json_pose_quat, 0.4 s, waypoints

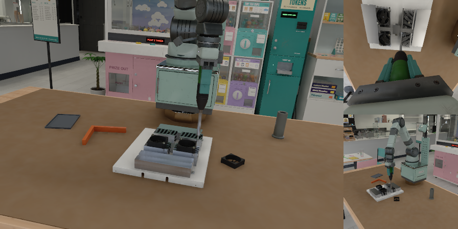R 377 94 231, 0 0 -100, -97 -24 0, 37. Camera 1210 152 428, -93 -17 -33, -20 98 7
{"arm": {"position": [0.377, 0.094, 0.231], "rotation": [0.001, 0.788, -0.616, 0.001], "gripper": 0.037}}

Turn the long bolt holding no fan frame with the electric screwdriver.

{"arm": {"rotation": [0.000, 0.816, -0.578, 0.002], "gripper": 0.000}}
